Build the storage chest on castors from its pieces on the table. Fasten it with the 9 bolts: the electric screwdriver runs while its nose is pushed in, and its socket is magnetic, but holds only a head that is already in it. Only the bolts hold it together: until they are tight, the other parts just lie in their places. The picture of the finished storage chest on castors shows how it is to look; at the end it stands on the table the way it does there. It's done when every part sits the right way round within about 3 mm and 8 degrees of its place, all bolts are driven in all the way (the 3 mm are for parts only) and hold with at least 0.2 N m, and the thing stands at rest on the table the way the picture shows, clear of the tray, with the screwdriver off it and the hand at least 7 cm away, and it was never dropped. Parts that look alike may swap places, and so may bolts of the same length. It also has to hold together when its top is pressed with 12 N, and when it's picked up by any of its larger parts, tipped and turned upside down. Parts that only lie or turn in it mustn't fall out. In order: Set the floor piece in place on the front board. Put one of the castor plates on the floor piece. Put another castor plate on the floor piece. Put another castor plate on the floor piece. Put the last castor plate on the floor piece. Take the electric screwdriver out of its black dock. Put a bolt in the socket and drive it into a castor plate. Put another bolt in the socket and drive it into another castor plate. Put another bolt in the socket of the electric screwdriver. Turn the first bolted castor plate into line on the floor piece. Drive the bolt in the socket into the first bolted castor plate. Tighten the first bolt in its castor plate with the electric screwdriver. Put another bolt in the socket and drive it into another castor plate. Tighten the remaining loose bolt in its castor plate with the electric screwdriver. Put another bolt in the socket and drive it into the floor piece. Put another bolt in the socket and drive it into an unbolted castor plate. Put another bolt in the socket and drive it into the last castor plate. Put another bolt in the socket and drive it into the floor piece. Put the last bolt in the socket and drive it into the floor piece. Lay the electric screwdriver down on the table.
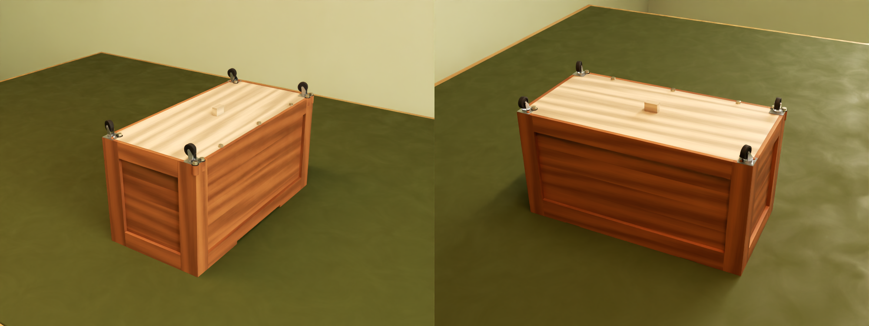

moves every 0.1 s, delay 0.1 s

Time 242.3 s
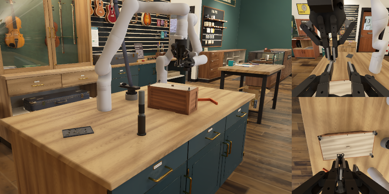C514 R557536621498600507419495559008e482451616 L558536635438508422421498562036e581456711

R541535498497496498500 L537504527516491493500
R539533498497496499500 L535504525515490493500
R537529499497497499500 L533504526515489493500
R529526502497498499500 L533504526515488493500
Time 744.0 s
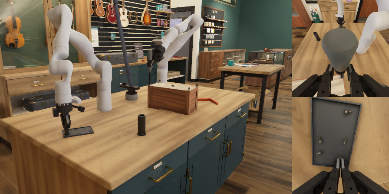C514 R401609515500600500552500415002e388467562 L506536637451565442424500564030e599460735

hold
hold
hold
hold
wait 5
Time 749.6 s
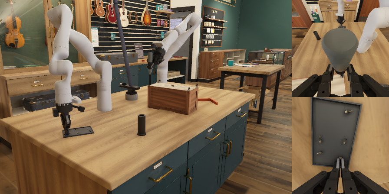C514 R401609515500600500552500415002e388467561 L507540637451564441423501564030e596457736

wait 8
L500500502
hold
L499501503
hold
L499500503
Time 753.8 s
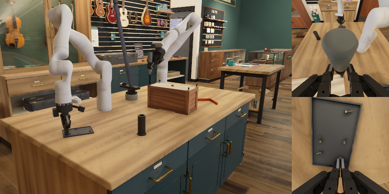C514 R401609515500600500552500415002e388467562 L507540638452564441423502564030e596457737

L499500503
hold
hold
hold
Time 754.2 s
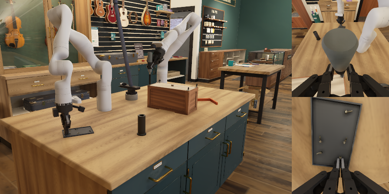C514 R401609515500600500552500415002e388467562 L507540639452564440423502564030e595456738

hold
hold
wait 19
L499500502
hold
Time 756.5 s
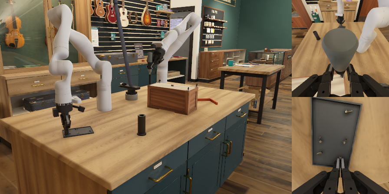C514 R401609515500600500552500415002e388467562 L507540639452564441423502564030e596457738

L500500503
hold
L500500502
L499500501
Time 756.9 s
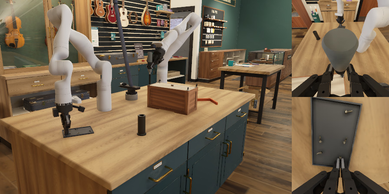C514 R401609515500600500552500415002e388467562 L507540639451564441423502564030e596457738

hold
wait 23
L499500501
L499500502
L498500502
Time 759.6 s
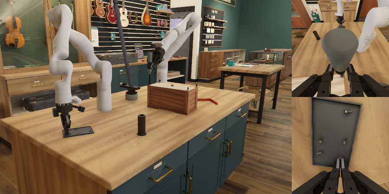C514 R401609515500600500552500415002e388467562 L507540639452564441423502564030e595456738

L498500503
hold
hold
hold
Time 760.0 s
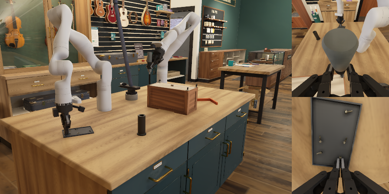C514 R401609515500600500552500415002e388467562 L506540640452564440423502564030e595456739

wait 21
L499501501
hold
L499501502
L499501503
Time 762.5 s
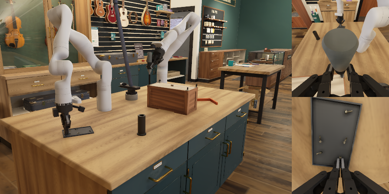C514 R401609515500600500552500415002e388467562 L506540640451564441424502564030e595456738

L500500503
L500500503
L500501503
hold
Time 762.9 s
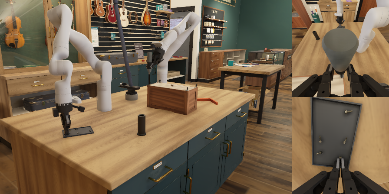C514 R401609515500600500552500415002e388467562 L506540640451564440423501564030e594456739

hold
hold
hold
hold
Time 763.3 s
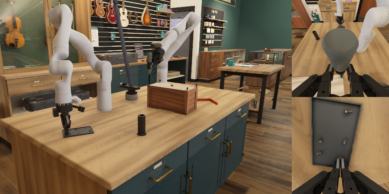C514 R401609515500600500552500415002e388467562 L506540640451564440423501564030e594456739

hold
hold
hold
hold
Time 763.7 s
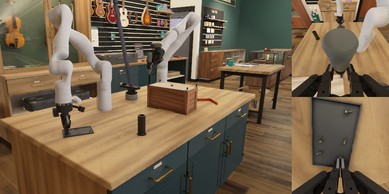C514 R401609515500600500552500415002e388467562 L506540640451564440423501564030e594456739

hold
hold
hold
hold
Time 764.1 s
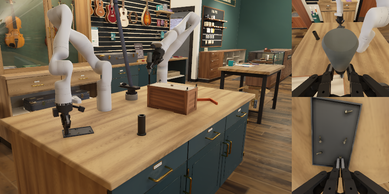C514 R401609515500600500552500415002e388467562 L506540640451564440423501564030e594456739

hold
hold
hold
hold
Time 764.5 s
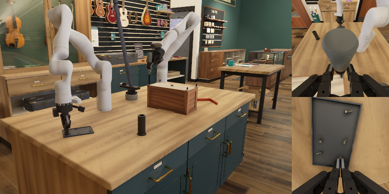C514 R401609515500600500552500415002e388467562 L506540640451564440423501564030e595456739

hold
hold
hold
hold
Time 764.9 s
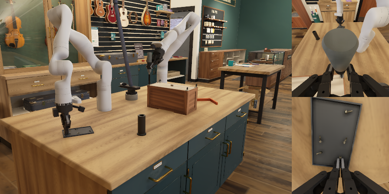C514 R401609515500600500552500415002e388467562 L506540640451564440423501564030e595456739

hold
hold
hold
hold
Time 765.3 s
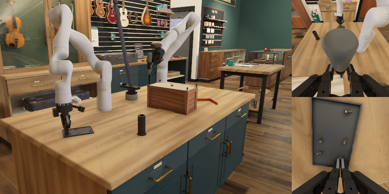C514 R401609515500600500552500415002e388467562 L506540640451564440423501564030e595456739

hold
hold
hold
hold
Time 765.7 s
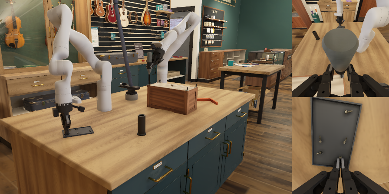C514 R401609515500600500552500415002e388467562 L506540640451564440423501564030e595456739

hold
hold
hold
hold
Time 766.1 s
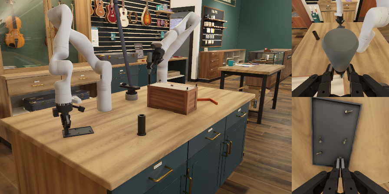C514 R401609515500600500552500415002e388467562 L506540640451564441423501564030e595456739

hold
hold
hold
hold
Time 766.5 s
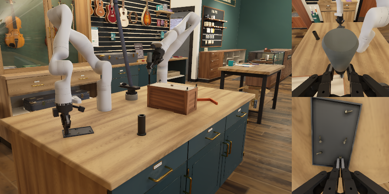C514 R401609515500600500552500415002e388467562 L506540640451564441423501564030e595456739

hold
hold
hold
hold
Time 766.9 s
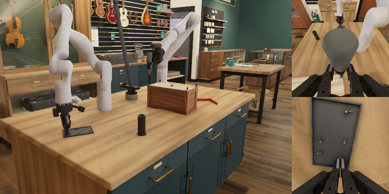C514 R401609515500600500552500415002e388467562 L506540640451564441423501564030e595456739

hold
hold
hold
hold
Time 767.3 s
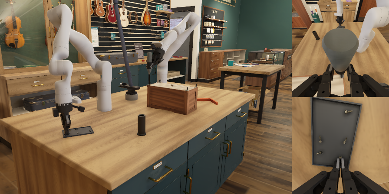C514 R401609515500600500552500415002e388467562 L506540640451564441423501564030e595456739

hold
hold
hold
hold
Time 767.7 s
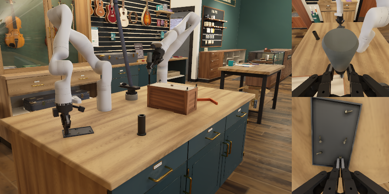C514 R401609515500600500552500415002e388467562 L506540640451564441423501564030e595456739

hold
hold
hold
hold
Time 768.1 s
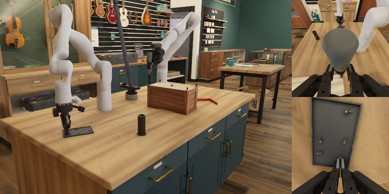C514 R401609515500600500552500415002e388467562 L506540640451564441423501564030e595456739

hold
hold
hold
hold
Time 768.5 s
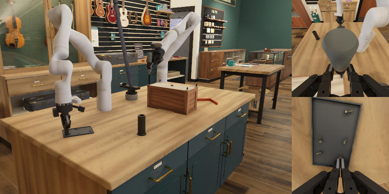C514 R401609515500600500552500415002e388467562 L506540640451564441423501564030e595456739

hold
hold
hold
hold
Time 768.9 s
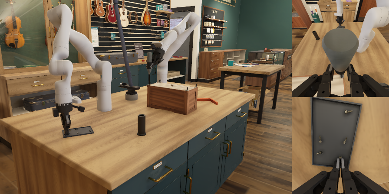C514 R401609515500600500552500415002e388467562 L506540640451564441423501564030e595456739

hold
hold
hold
hold
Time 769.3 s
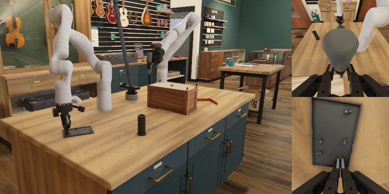C514 R401609515500600500552500415002e388467562 L506540640451564441423501564030e595456739

hold
hold
hold
hold
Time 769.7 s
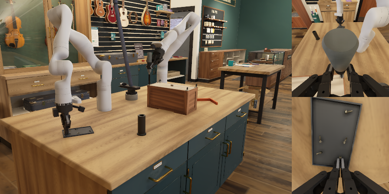C514 R401609515500600500552500415002e388467562 L506540640451564441423501564030e595456739

hold
hold
hold
hold
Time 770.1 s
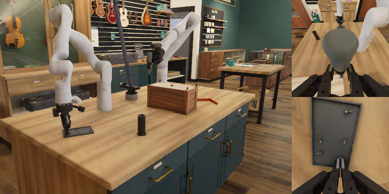C514 R401609515500600500552500415002e388467562 L506540640451564441423501564030e595456739

hold
hold
hold
hold
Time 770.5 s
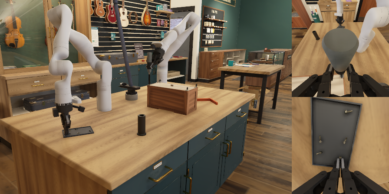C514 R401609515500600500552500415002e388467562 L506540640451564441423501564030e595456739

hold
hold
hold
hold
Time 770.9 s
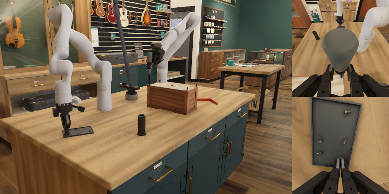C514 R401609515500600500552500415002e388467562 L506540640451564441423501564030e595456739

hold
hold
hold
hold
